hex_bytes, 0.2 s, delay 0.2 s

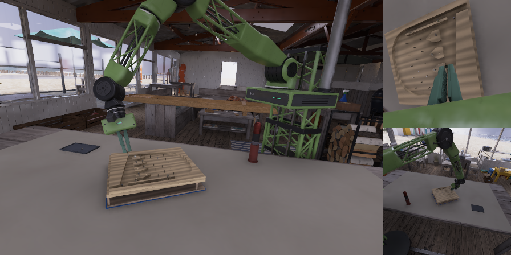R -217 286 639, 34 89 -30, -89 20 -41, 6. Base. Camera 379, 1 26 96, 100 -5 0

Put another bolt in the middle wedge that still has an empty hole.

8727C98AE83E7BD65FFFF800800800
